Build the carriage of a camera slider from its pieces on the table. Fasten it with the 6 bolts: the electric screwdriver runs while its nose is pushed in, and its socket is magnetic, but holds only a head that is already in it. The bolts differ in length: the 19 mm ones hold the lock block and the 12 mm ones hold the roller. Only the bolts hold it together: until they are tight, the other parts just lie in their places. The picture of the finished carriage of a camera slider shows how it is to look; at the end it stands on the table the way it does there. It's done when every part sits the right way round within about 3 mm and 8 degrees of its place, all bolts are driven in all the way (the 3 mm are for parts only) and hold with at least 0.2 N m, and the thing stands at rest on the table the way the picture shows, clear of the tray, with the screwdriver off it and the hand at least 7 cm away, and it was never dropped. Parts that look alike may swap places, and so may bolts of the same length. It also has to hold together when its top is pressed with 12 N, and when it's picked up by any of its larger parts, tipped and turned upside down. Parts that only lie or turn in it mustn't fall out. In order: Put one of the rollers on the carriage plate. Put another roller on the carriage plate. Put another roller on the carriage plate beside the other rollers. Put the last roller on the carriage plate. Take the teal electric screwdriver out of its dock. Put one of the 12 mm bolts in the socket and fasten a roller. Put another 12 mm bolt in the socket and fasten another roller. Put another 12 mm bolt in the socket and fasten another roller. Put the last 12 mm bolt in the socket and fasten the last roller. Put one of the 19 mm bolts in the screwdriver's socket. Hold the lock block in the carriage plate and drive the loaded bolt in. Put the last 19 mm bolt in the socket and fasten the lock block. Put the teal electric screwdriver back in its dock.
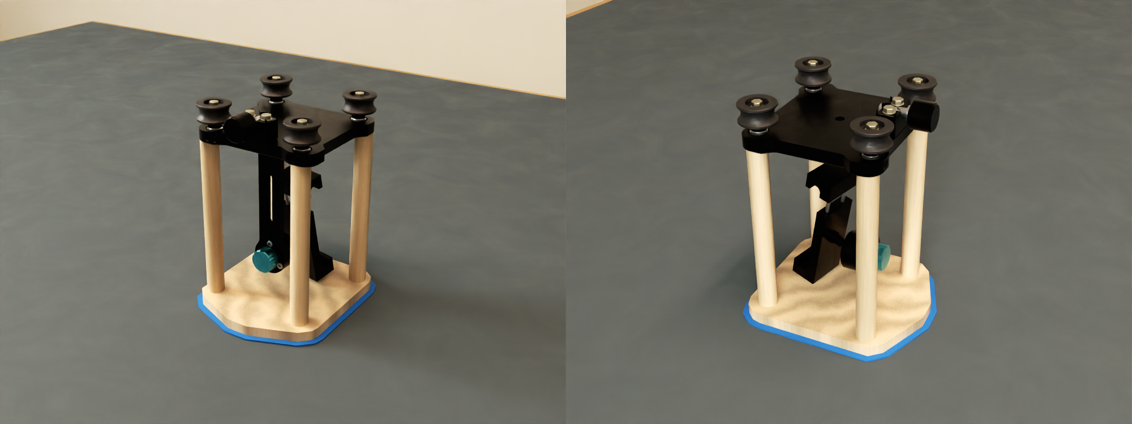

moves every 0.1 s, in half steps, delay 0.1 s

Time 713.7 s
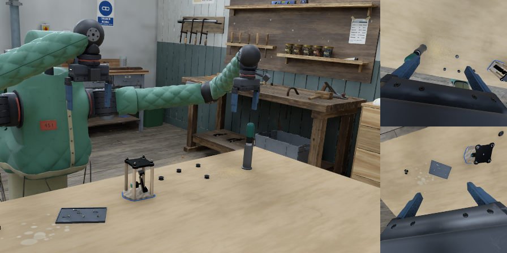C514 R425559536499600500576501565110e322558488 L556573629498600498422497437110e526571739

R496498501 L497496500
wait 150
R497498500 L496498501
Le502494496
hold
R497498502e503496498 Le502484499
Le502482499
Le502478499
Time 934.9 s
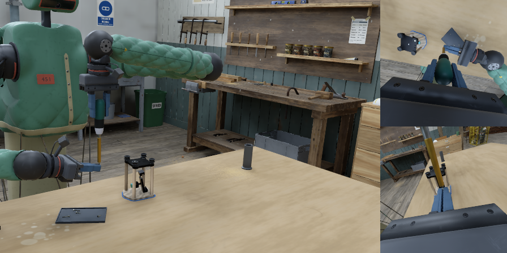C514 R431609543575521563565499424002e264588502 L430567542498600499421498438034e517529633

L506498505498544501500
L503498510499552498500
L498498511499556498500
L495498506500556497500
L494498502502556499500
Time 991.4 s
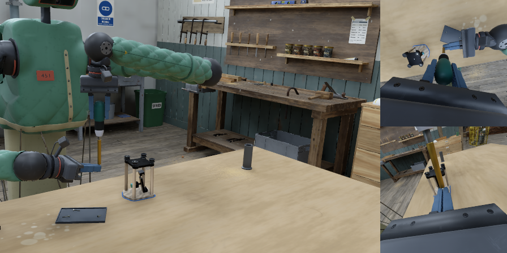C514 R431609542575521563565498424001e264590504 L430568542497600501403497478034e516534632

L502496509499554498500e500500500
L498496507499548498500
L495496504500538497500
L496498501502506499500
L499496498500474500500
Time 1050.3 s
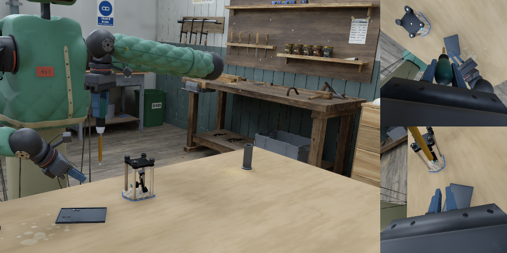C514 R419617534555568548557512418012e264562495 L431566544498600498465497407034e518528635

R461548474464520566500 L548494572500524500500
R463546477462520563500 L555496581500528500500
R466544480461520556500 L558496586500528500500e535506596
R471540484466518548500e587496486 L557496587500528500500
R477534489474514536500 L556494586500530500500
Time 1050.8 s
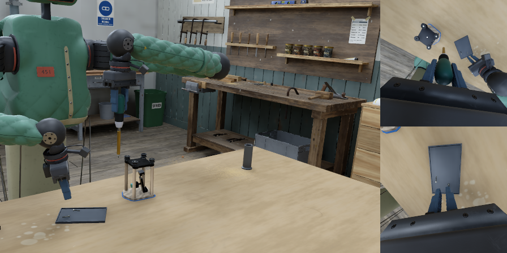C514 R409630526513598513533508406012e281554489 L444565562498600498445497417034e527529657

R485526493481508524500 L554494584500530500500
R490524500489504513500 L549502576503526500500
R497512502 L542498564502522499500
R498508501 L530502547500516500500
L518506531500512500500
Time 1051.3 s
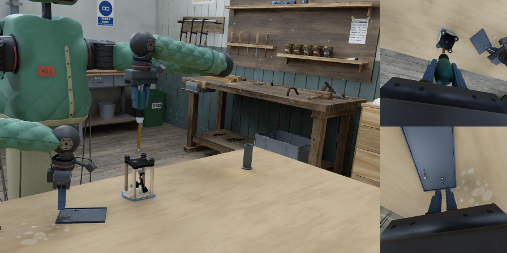C514 R405637524494600498524500403012e291555488 L458566583497600499425497434034e532530683

R500500500 L508508514
L501506504
L498504501
hold
L498496501
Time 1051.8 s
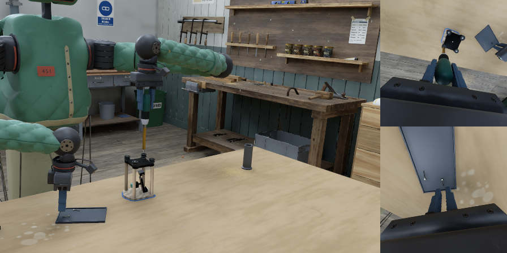C514 R405638524494600498525500403012e292555488 L461568587497600499422497438034e533532690

hold
hold
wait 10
L498496501
L499498498
L499500498
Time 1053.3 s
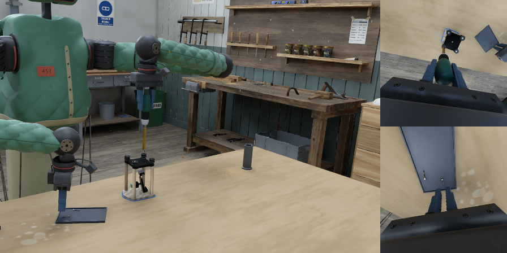C514 R405638524494600498525500403012e292555488 L461568587497600499422497438034e533532690

L497502500
L497500500
L498500501
L498500501
L498500501
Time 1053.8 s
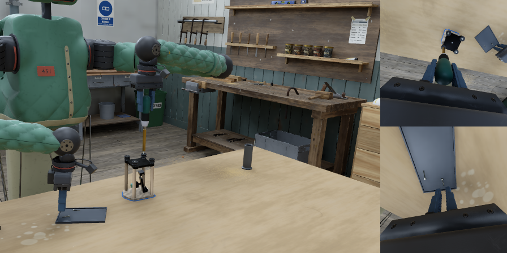C514 R405638524494600498525500403012e292555488 L461570587497600499422497438034e533532689

L497500502
L498496501
hold
hold
hold
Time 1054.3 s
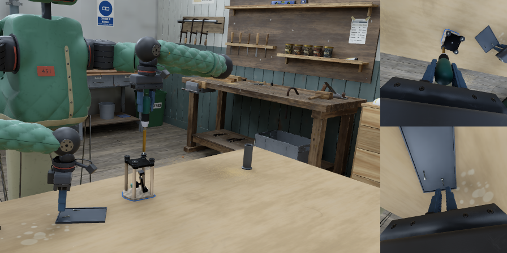C514 R405638524494600498525500403012e292555488 L461570587497600499422497438034e533533689

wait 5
L496496505
L495498506
L495498506
L494496502
L494496499
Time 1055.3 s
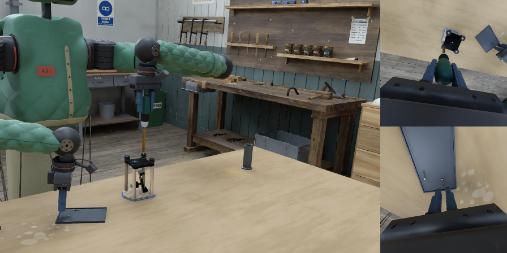C514 R405638524494600498525500403012e292555488 L461570587497600498422497438034e533533690

L498496497
L502496496
L503496498500500503500
L504496502
L502494506
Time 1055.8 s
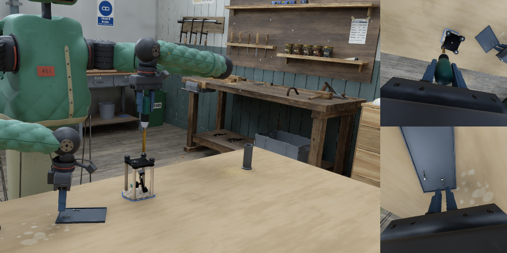C514 R405638524494600498525500403012e292555488 L461570586497600499422497437034e533533689

L500494507
L495496506499500498500
L494496505
L492496503
L493496500
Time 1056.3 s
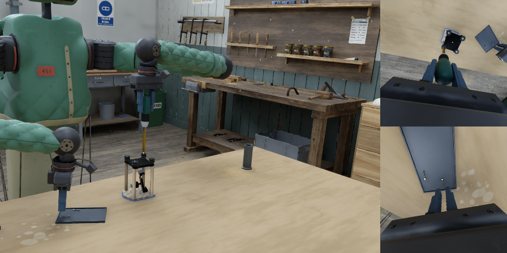C514 R405638524494600498525500403012e292555488 L461570587497600498422496438034e533533690

L493496498
L496496495501500502500
L499498496
L502498499
L501496502
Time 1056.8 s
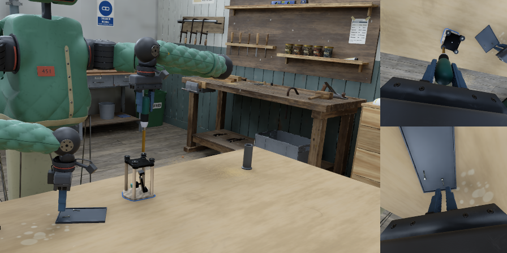C514 R405638524494600498525500403012e292555488 L460571587497600499422497437034e533533689

hold
L498496504
L498496504
hold
L497496502
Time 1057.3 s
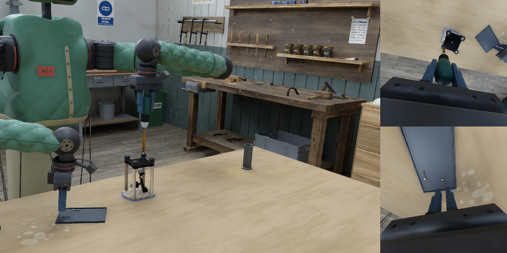C514 R405638524494600498525500403012e292555488 L461571587497600499422496438034e533533690

hold
hold
hold
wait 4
L498498501
L498500501
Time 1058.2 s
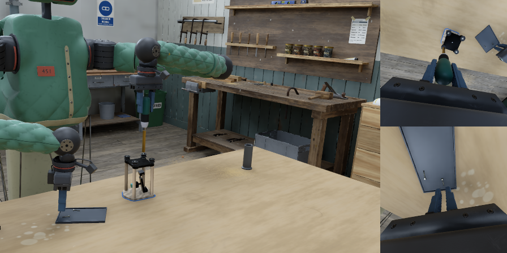C514 R405638524494600498525500403012e292555488 L461571587497600499422497438034e533533690

L498500501
L497500502
L497500502
L497500502
L498496501
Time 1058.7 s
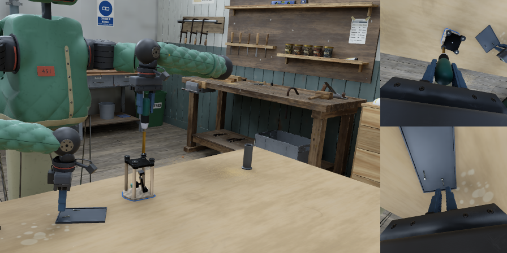C514 R405638524494600498525500403012e292555488 L461572587497600499422497438034e533534690

hold
hold
hold
hold
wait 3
L498496501500498500500
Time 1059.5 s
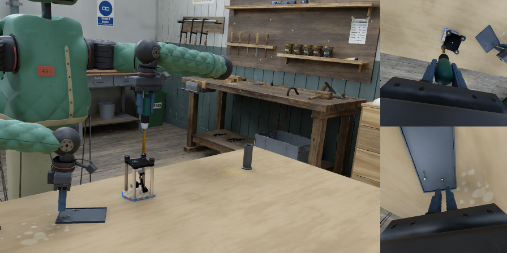C514 R405638524494600498525500403012e292555488 L461572587497600499422497438034e533534690

L501496502500486500500
L504498502500472500500
L501498504500466500500
L498496507499464498500
L494496505500464497500
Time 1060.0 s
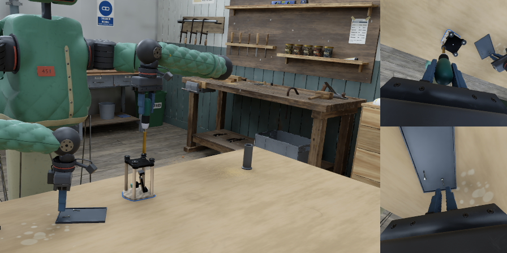C514 R405638524494600498525500403012e292555488 L461572587497600498436496423034e533534691

L493496500502462499500
L496496495501462502500
L501496494501466502500
L502498499500478500500
L502498503
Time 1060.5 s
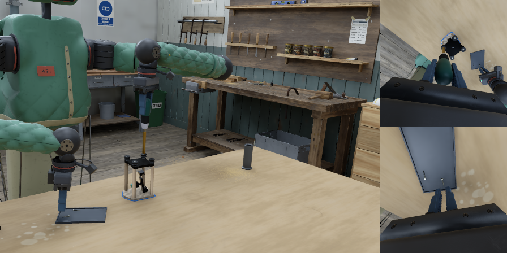C514 R405638524494600498525500403012e292555488 L461572586498600498465498406034e533534690

L500498507
L498498507
L495496504
L493496500
L494496499
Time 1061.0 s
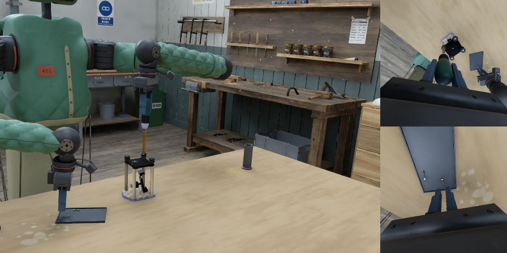C514 R405638524494600498525500403012e292555488 L461572587498600497467497406034e533534691

L498496497501502502500
L500498497498514501500
L501498502498528501500e500500500
L500498503498536501500
L498496504500538500500
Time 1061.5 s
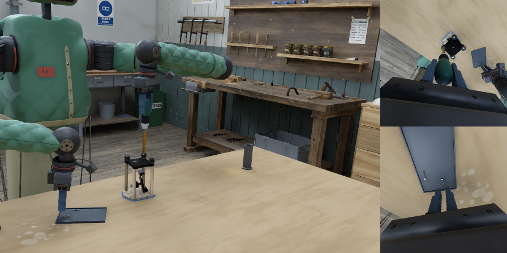C514 R405638524494600498525500403012e292555488 L461572587497600498454497411034e533534690

L497496502500536500500
L496498501500536500500
L496496501500538500500
L497496502500534500500
L497498502498522501500
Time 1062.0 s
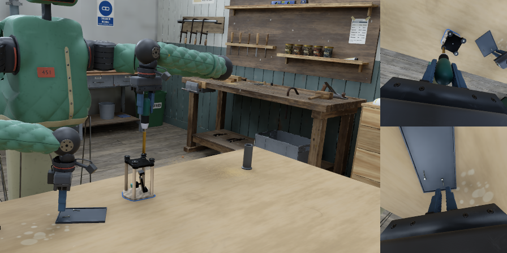C514 R405638524494600498525500403012e292556488 L461572587497600499426497433034e533534689

hold
hold
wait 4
L498498501
L500500500
L501502502
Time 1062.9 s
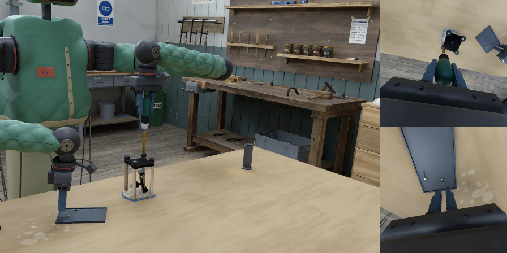C514 R405638524494600498525500403012e292556488 L461572587497600498422497437034e533535690

L500504500
L498506501
L498506501
L500506503
hold
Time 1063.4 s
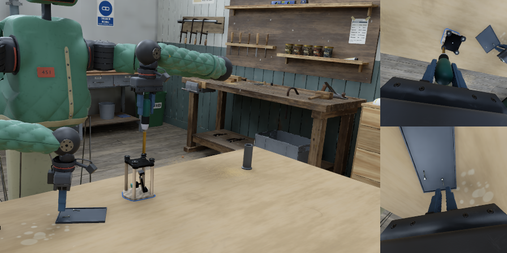C514 R405638524494600498525500403012e292556488 L461573587496600499422496437034e533535690

hold
L498504501
hold
hold
hold
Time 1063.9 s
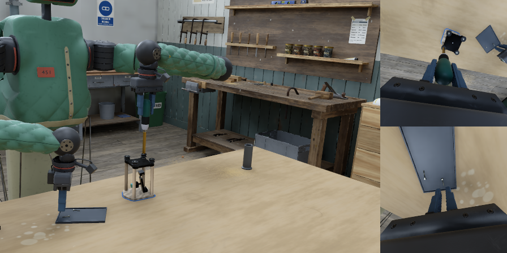C514 R405638524494600498525500403012e292556488 L461573587496600499422496437034e533535690

hold
L498504501
hold
L498504501
hold
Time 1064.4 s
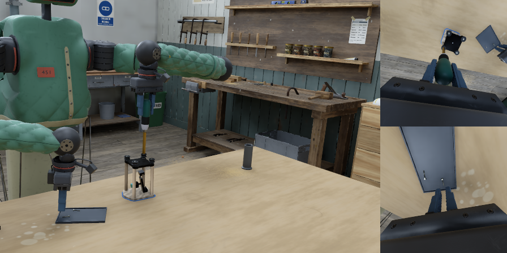C514 R405638524494600498525500403012e292556488 L461573587496600499422496437034e533535690

hold
L498504501
hold
L498504501
hold
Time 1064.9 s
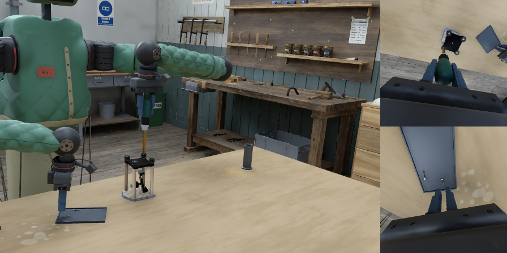C514 R405638524494600498525500403012e292556488 L461573587496600499422496437034e533536690

hold
L498504501
L500504503
hold
L498504501
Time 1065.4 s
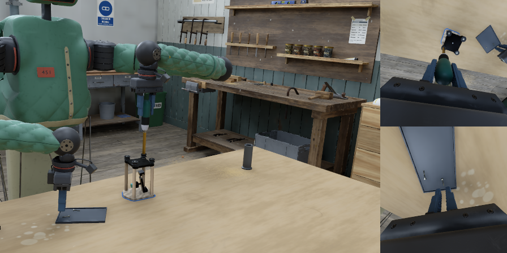C514 R405638524494600498525500403012e292556488 L461573587496600499422496437034e533536690

L498506501
hold
hold
L498504501
hold
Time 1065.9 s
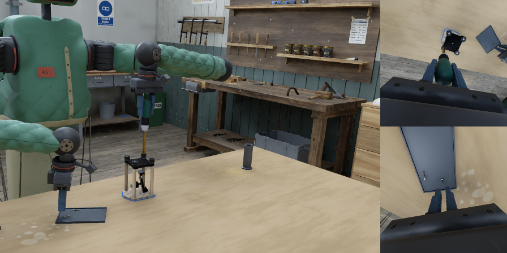C514 R405638524494600498525500403012e292556488 L461574587496600499422496437034e533536690

hold
hold
hold
L498506501
hold
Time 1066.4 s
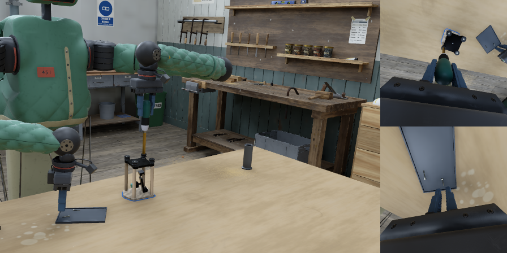C514 R405638524494600498525500403012e292556488 L461574587497600499422496437034e533536690

hold
hold
L500504503
hold
hold
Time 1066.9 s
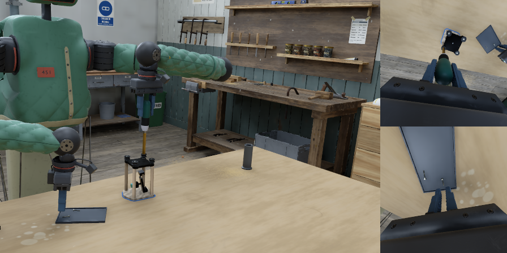C514 R405638524494600498525500403012e292556488 L461574587496600499422496437034e533536690

hold
hold
L500504503500502500500
hold
hold
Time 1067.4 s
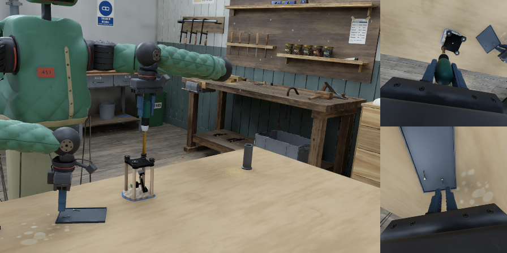C514 R405638524494600498525500403012e292556488 L461574587496600498422496438034e533536691

hold
hold
hold
hold
hold
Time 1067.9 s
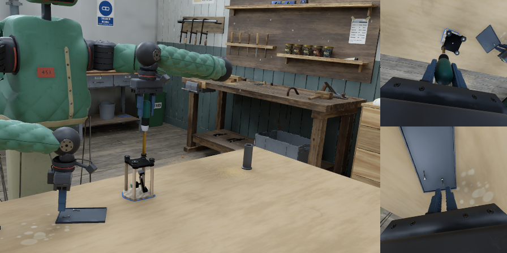C514 R405638524494600498525500403012e292556488 L461574587496600498422496438034e533536691

hold
hold
hold
hold
hold
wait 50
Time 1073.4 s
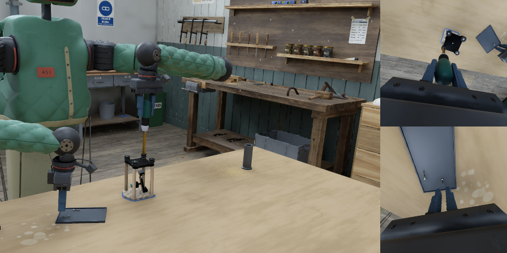C514 R405638524494600498525500403012e292556488 L461574587496600498422496438034e533536691

hold
hold
hold
hold
hold
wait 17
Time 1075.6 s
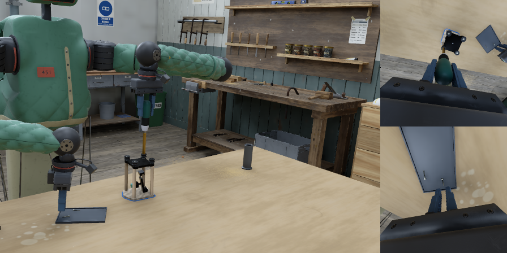C514 R405638524494600498525500403012e292556488 L461574587496600498422496438034e533536691

hold
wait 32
R501500502 L498502501502498499500
R501504502 L498500501
R501510502 L498496501500496500500
R504514502 L500492503500496500500
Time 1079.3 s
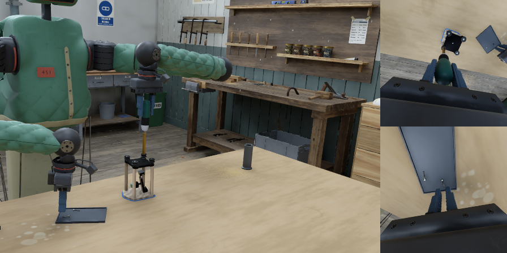C514 R406639524494600498525500403012e292556488 L461574587497600499422497437034e533536690

R506514501500498500500 L500490503500496500500
R504514502 L498488501
R502510503 L498484501
R501506502
L497492502
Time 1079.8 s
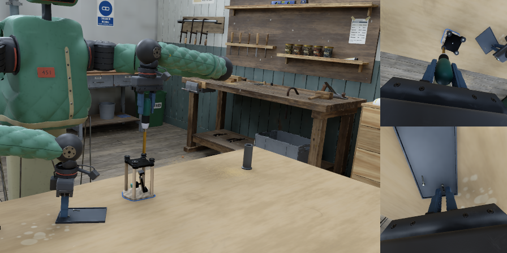C514 R407643524494600499525500403012e294558488 L461572587497600499424496435034e533535690

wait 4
R498498501
hold
R498500501
R500500503
R500502503
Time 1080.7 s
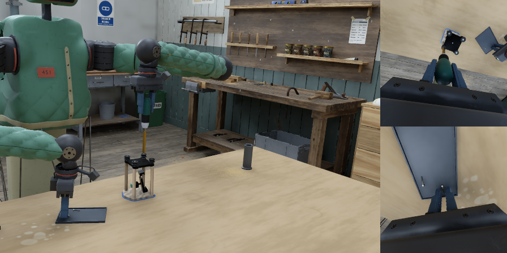C514 R407643524494600498525500403012e294558488 L461571587497600499424496435034e533535690

R498502501
R498502501
R500502500
R500502500
R498502501
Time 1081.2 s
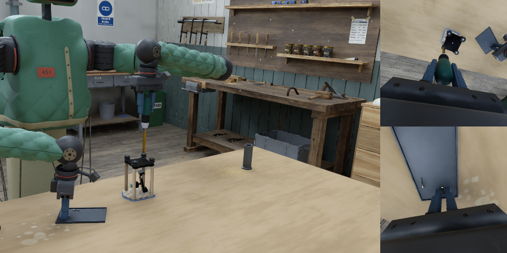C514 R407644524494600498525500403012e294559488 L461571587497600499424496435034e533535690

R498498501
hold
hold
hold
hold
hold
R498498501500500500488
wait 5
